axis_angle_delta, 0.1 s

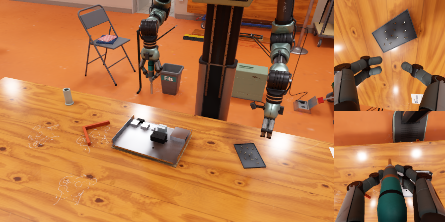R 227 -276 224, 0 0 -100, 0 100 0, 19, tips 0 -18 145, 12 19 146, -12 17 146. L 383 292 131, 18 4 -98, -98 13 -17, 38, tips 0 33 133, 12 -22 131, -12 -23 131. Base. Camera 1317 167 827, -78 -26 -57, -32 95 2

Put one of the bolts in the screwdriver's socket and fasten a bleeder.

right position: 0.0 0.0 0.1; gripper: 0.5; thumb: 0.0 2.6 -1.3; index: 0.0 -2.4 -1.1; middle: 0.0 -1.7 -0.6
left position: -0.7 -0.2 -2.3; rotation: -0.19 0.27 0.94 15.9; gripper: 2.3; thumb: 0.0 -0.7 -0.3; index: 0.0 0.7 0.0; middle: 0.0 1.1 0.0
base: 0.0 0.0 0.0
